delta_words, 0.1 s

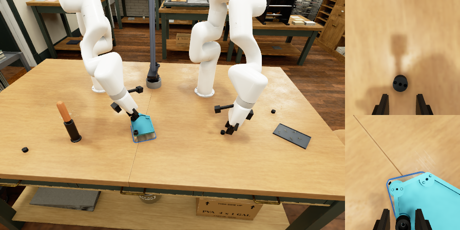R -188 586 708, 24 94 25, 73 0 -68, 33. L 278 622 655, -19 98 4, 16 -1 99, 36. Camera 1427, 0 64 77, 100 -1 0

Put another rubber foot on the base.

R up 21 L left 15 down 4 away 1 tipaway 3 tipleft 18
